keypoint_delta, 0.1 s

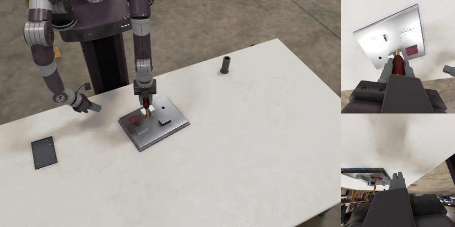R -334 1126 892, 56 78 27, -59 15 79, 2. L -95 1039 866, -1 100 1, -100 -1 -6, 30. Base. Camera 1193, 1 79 61, 100 -2 0

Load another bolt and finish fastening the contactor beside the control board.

R512505519506492508516487504 L500504502530500500470499496 B500500500
